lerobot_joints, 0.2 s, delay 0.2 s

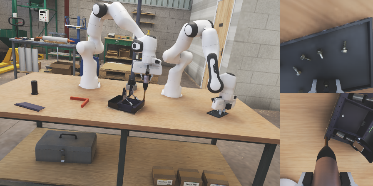R joints 56 14 -3 120 1 46 54, 400 107 207, 0 0 -100, -2 -100 0, 37. L joints -12 30 -24 138 42 18 -44, 407 671 15, 0 0 -100, -47 88 0, 6. Camera 1781 46 527, -95 2 -30, -1 99 10
{"right_j1.pos": 56.4, "right_j2.pos": 13.9, "right_j3.pos": -2.6, "right_j4.pos": 120.1, "right_j5.pos": 1.2, "right_j6.pos": 46.0, "right_j7.pos": 54.1, "right_grip.pos": 46, "left_j1.pos": -11.5, "left_j2.pos": 30.1, "left_j3.pos": -23.6, "left_j4.pos": 138.5, "left_j5.pos": 41.5, "left_j6.pos": 17.9, "left_j7.pos": -44.0, "left_grip.pos": 8}

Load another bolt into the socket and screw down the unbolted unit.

{"right_j1.pos": 56.4, "right_j2.pos": 14.0, "right_j3.pos": -2.6, "right_j4.pos": 120.3, "right_j5.pos": 1.1, "right_j6.pos": 45.7, "right_j7.pos": 54.2, "right_grip.pos": 34, "left_j1.pos": -11.5, "left_j2.pos": 29.4, "left_j3.pos": -23.3, "left_j4.pos": 139.8, "left_j5.pos": 42.0, "left_j6.pos": 17.1, "left_j7.pos": -44.5, "left_grip.pos": 5}
